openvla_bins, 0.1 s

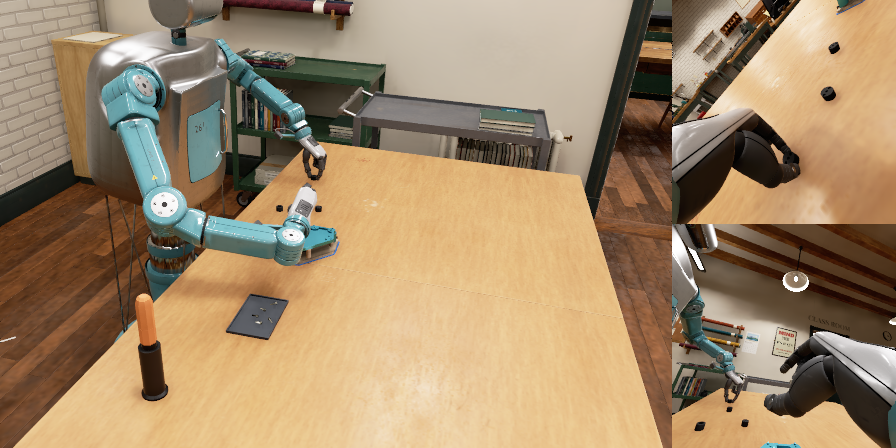R -93 -61 1500, -13 -7 99, 51 -86 1, 24, tips 15 20 124, 15 74 125, 7 43 74. L -76 -169 2028, -4 89 45, -87 -26 42, 8, tips 15 -30 124, 15 -61 125, 7 -45 62. Base. Camera 783, 4 -89 -45

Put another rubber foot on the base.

128 128 129 135 131 140 63 128 128 128 128 128 128 128 128 128 128 128 128 128 128 128 0 128 128 128 128 128 128 128 128 128 128 128 128
